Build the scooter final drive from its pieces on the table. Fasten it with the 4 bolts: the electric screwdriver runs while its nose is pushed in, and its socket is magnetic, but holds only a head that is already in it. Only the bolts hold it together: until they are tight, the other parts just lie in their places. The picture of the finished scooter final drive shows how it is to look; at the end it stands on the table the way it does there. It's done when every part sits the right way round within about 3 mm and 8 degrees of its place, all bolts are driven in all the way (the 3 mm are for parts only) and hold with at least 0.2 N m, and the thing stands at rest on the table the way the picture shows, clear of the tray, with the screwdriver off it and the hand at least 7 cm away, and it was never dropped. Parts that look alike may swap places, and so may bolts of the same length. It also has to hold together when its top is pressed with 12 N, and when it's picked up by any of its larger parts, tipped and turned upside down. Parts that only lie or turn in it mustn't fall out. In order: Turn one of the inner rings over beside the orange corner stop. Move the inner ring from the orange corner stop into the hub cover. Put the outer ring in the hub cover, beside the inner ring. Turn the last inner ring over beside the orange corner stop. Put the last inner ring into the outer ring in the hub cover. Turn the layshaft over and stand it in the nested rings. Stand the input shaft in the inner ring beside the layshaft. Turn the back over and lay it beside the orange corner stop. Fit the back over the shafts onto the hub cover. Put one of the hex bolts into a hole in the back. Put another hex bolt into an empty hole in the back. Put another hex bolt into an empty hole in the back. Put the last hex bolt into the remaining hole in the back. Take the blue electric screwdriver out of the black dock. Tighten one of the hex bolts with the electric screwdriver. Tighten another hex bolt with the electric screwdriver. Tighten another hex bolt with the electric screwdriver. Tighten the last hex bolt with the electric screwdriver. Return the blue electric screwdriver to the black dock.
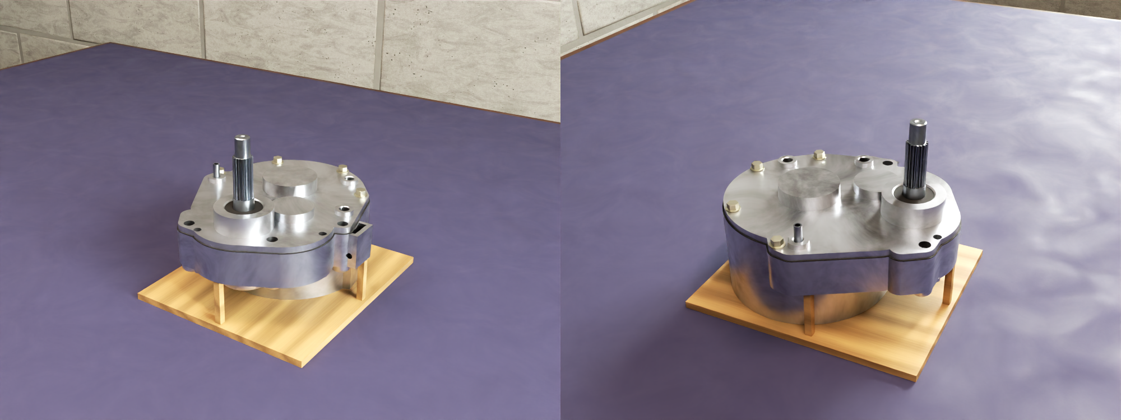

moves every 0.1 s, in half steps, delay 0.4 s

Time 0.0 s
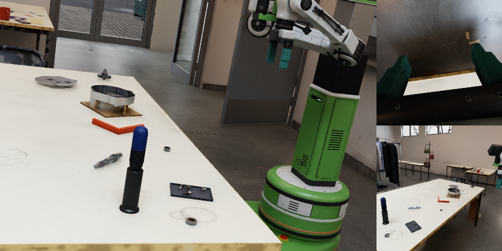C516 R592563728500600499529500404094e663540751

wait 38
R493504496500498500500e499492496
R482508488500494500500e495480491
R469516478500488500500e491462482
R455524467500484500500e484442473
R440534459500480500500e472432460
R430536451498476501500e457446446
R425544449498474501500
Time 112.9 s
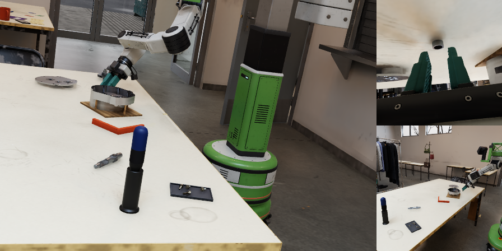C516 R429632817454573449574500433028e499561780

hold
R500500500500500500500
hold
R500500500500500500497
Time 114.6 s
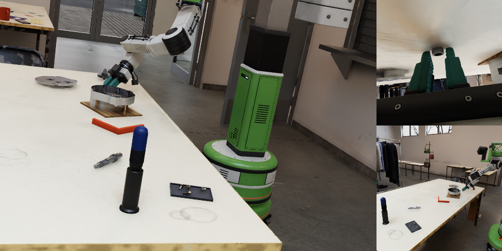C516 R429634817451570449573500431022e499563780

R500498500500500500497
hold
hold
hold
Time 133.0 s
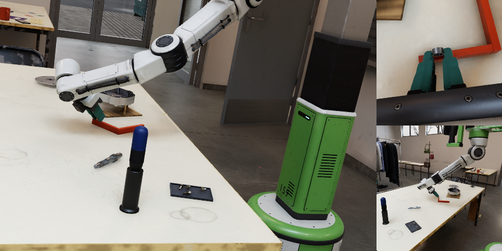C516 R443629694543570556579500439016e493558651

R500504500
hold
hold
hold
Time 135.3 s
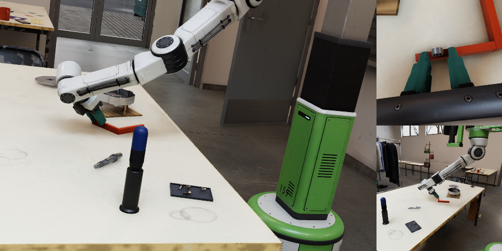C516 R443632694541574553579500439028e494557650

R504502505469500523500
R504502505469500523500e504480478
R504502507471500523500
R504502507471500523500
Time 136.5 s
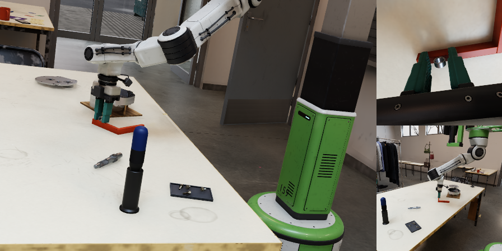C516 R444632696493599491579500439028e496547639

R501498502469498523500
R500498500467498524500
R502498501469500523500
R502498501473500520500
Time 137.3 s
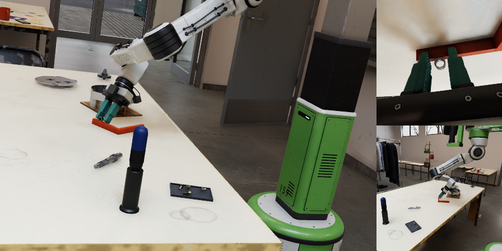C516 R445632696461578451579501439028e486550652

hold
hold
hold
hold
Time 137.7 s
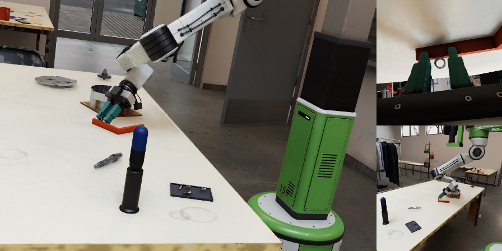C516 R445632696456571445579501439028e484551656

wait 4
R500498500500500500497
hold
R500500500
hold
R500500500500500500497
hold
R500498500500500500497
hold
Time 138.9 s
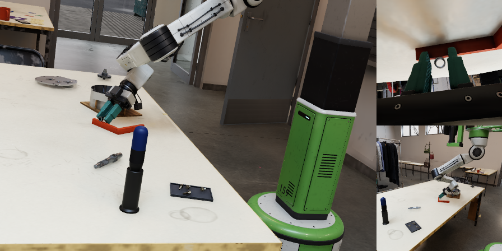C516 R445632696456571445579501439025e484551655

R500500500500500500497
hold
R500500500500500500497
hold
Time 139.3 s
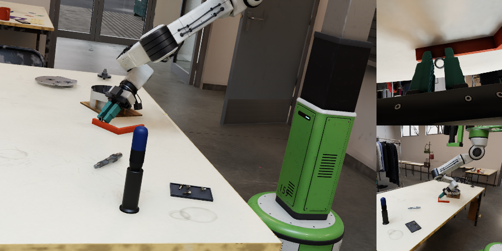C516 R445632696456571445579501439019e484551656

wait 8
R500498500e496492499
R499492498503500497500
R496488495509500493500
R494486493514500490500
R494488493520500484500
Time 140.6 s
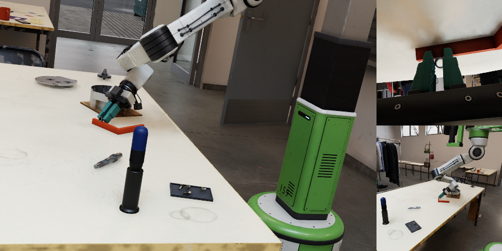C516 R445632696456571444579501439016e484551656

R494490493525500478500
R494494493529500477500
R495496495531500477500e524484460
R496498495531500477500
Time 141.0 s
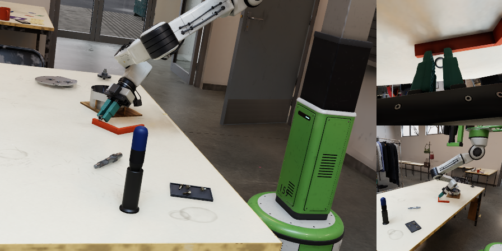C516 R444630695460577450579501439016e486548650

R495498495531500477500
R496498493531500477500
R494498493531500477500
R494498493531500477500e522498481
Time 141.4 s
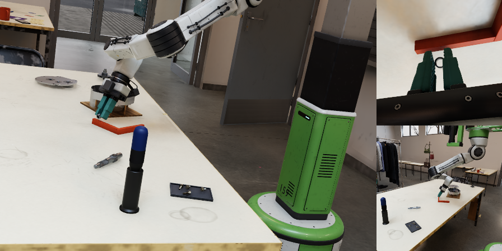C516 R443629694474591467579500439016e491545642

R496498493531500477500
R493496491529500479500
R494498493529500477500
R495498495531500477500
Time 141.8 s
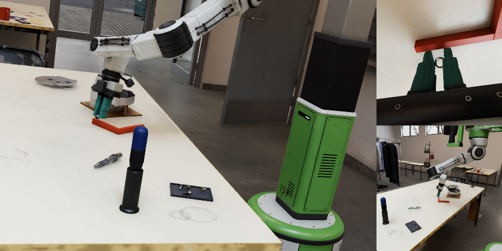C516 R442628693491599488579500439016e496545637

R496498493531500477500
R495498491531500477500
R494500493531500477500
R495500495529500477500
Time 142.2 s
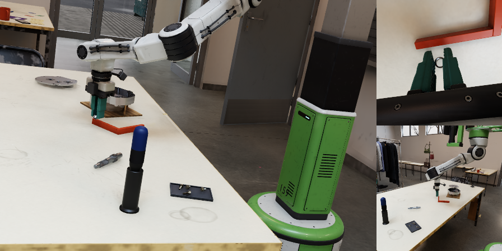C516 R441628691508599509579500439016e499547637

R495502495529500477500
R494506493529500479500
R496514493527498480500
R496518495524498483500
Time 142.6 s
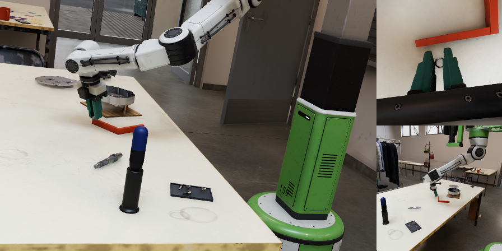C516 R439628690522593528579500439016e498550639

R498522499520500484500
R499520498513500488500
R500514500509500493500
R500508500
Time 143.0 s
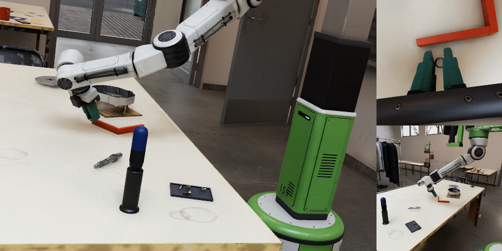C516 R438629688536581546579500439016e494553647

R500504500
hold
hold
hold
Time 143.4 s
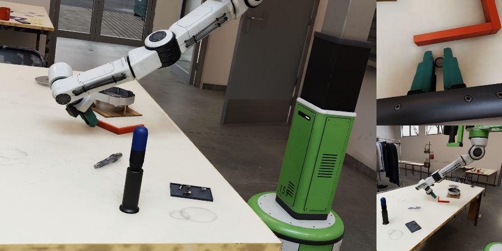C516 R438633688543571556579500439016e487555656

hold
R500502500
R500504500
R501504502
R501504502
hold
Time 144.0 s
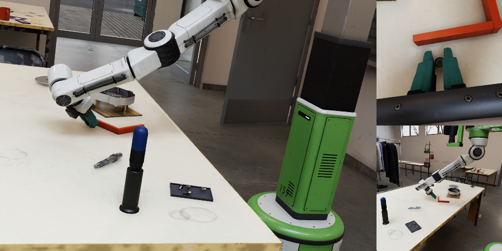C516 R438634688543571555579500439016e487555656

R500500500
hold
hold
hold
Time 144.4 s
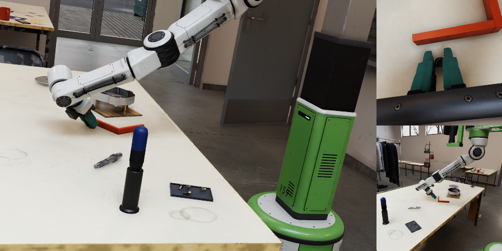C516 R438634688543571555579500439016e487556657

hold
hold
hold
R500498500500500500512
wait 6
R499494498497500503500
R499488498493500506518
R499484496488500510500
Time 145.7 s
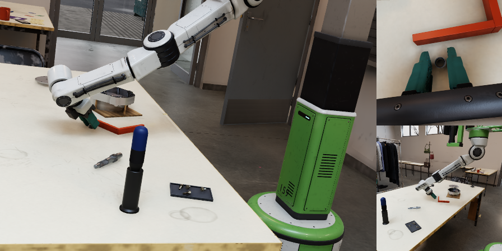C516 R438634688543571555579500439028e487556657

R497486497483500513500
R496486495476500517500
R496488495473500520500
R497488497471500523500
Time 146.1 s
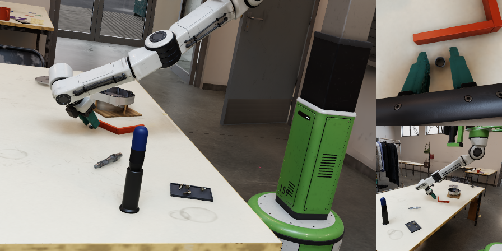C516 R438633688541574554579500439037e489555654

R498490499471500523500
R500492500471500523500
R500492500471500521500e509474473
R502492501471500521500
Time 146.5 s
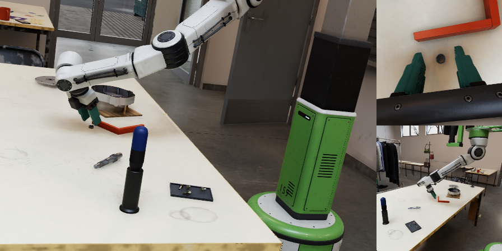C516 R437630687532585541579500439046e495553646

R502492501471500523500
R503492503474500520500
R504492505480500516500
R503494503486500510500
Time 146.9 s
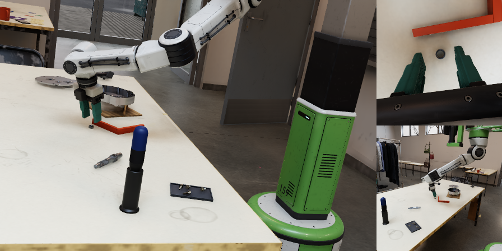C516 R437629687515597519579500439046e498548638

R502496501491500507500
hold
hold
hold
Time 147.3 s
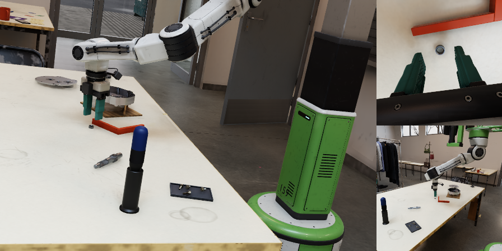C516 R437627687502600504579500439046e498545636

hold
hold
hold
hold
hold
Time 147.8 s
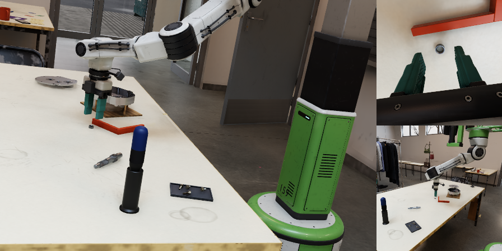C516 R438627688499600500579501439046e498545636

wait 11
R500500500500500500496
R500504500
R500512500
R499522498
R497528497
R497530497500500500496e496508509
R499528498
R499520498500500500496
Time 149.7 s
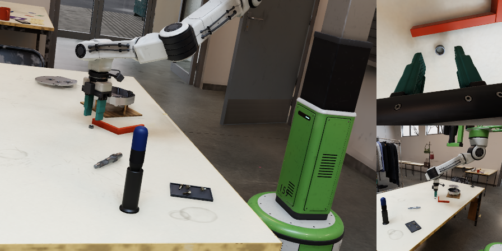C516 R438629687500600500579500439042e498546637

R500512500
R500504500
hold
R499500498500500500496
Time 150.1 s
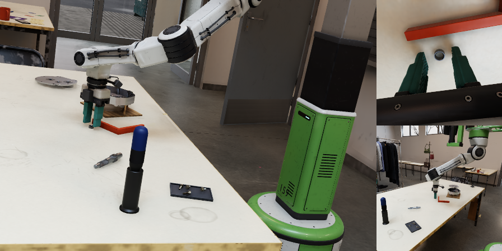C516 R437635687500600500579500439034e498548638

hold
R500500500500500500496
hold
R500498500498500501496
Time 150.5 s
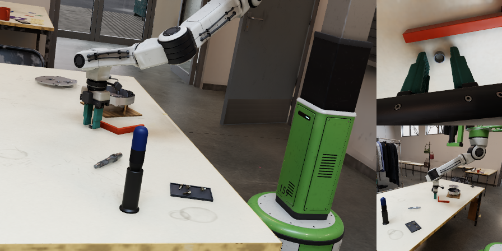C516 R437636687500600500579500439030e498548638

R500498500
R500498500500500500496
hold
R500500500500500500496
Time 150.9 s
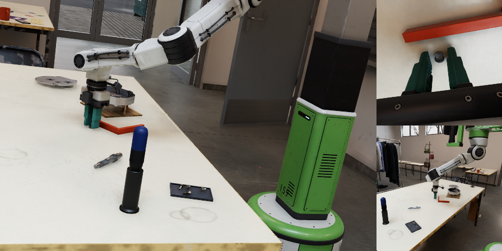C516 R437636687500600500579500439023e498548639

hold
R500500500500500500496
hold
R502500499500500500496
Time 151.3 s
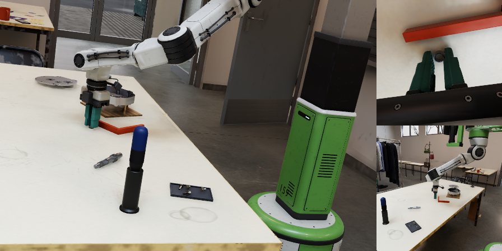C516 R437636687500600500579500439017e498548639

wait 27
R501492502
R501480502
R500458506
R501438512
R505420526500502500500e485464485
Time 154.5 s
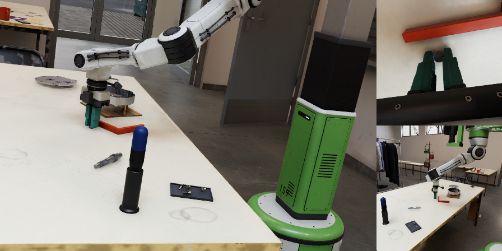C516 R437636687500600500579500439016e498548638

R507410538
R512416555
R516428570502502499500e465474514
R520444586500504500500
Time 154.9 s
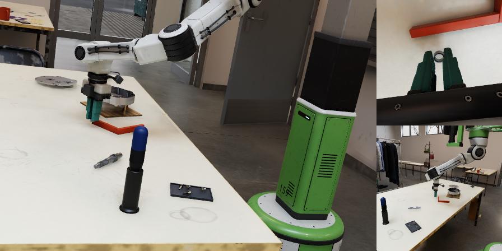C516 R437626688499600500579500439016e497543636

R524458597500504500500
R525474603499504498500
R526488605500504500500e451508560
R524498607500504500500
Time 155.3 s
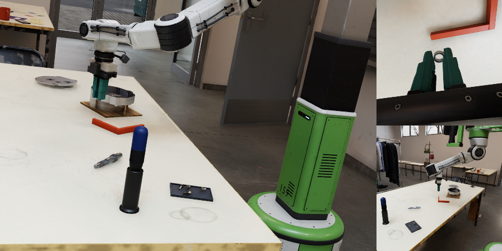C516 R440609701499600500578501438016e490538638

R524502607502506499500
R524510607e458516579
R526518605500504500500
R523526595500504500500
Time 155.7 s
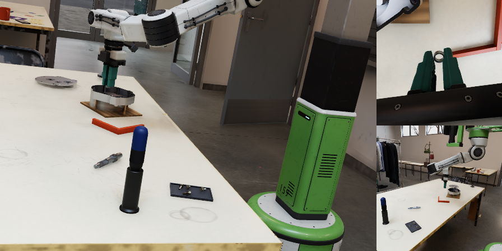C516 R444605720499600500577500436016e483539646

R517528582501504502500
R514526563
R510520543
R504512522
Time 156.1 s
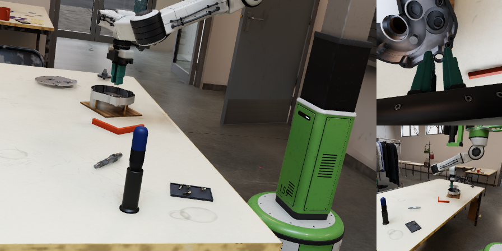C516 R450608745500600500574500433016e472543667

R503504510502502499500e494496508
hold
hold
hold
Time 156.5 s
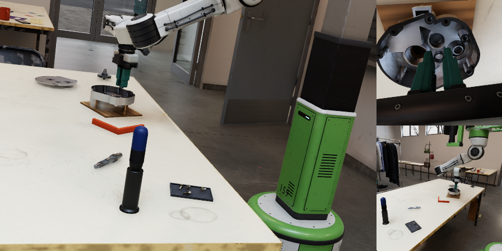C516 R453613756499600500573500432016e471547676

hold
hold
hold
hold
hold
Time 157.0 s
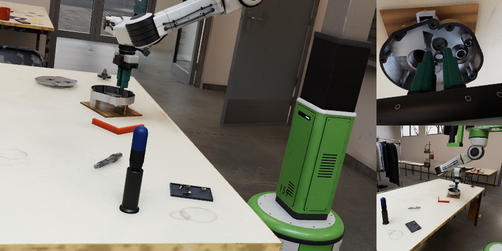C516 R453613757499600501573501431016e470546676

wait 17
R500500500
R500504500
R499506498
R499508498
R499510498
R502512499
R502512499
R500510500
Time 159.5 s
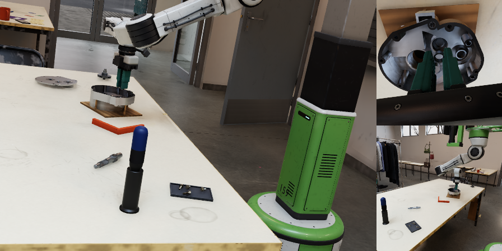C516 R453614757499600501573501431016e470546676

R498510501
R500510500
R501510502
R501510502
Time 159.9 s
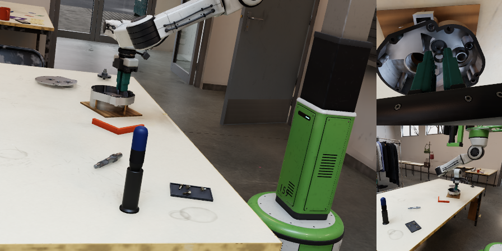C516 R453617756500600501573501431016e471548676

R501512502
R500512500
R500510500
R500510500
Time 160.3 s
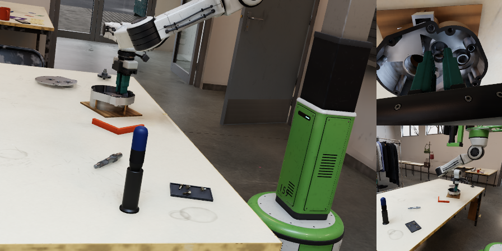C516 R453619757499600501573501431016e472549676

R500510500
R501510498
R501510498
R500510500
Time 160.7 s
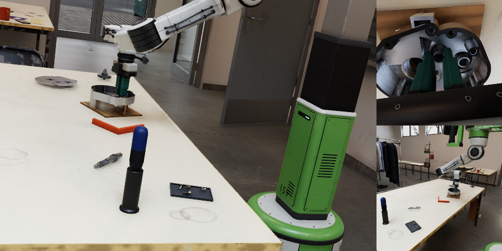C516 R453621757499600501573501431016e472550677

R500508500
R500506500
R500504500
hold
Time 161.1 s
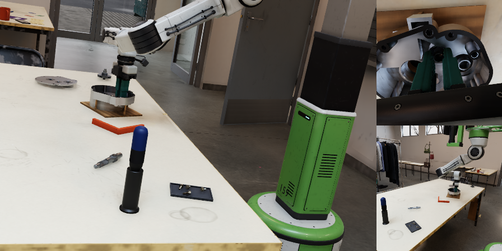C516 R453623756499600501573501431016e473551677

hold
hold
hold
hold
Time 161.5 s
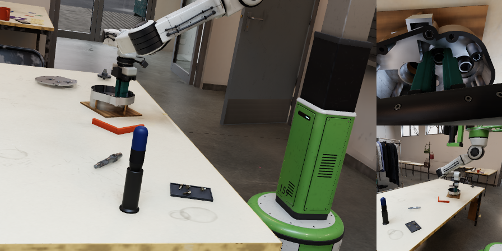C516 R453625756499600501573501431016e473552677

R500500500500500500514
R500500500500500500506
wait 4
R500498500
R500492500
R499482498
R500468500e489482497
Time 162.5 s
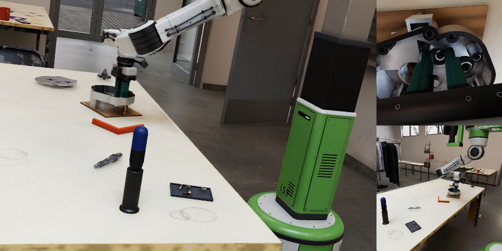C516 R453625757499600501573501431022e473552677

R500458500
R502454499
R502456499
R500464500
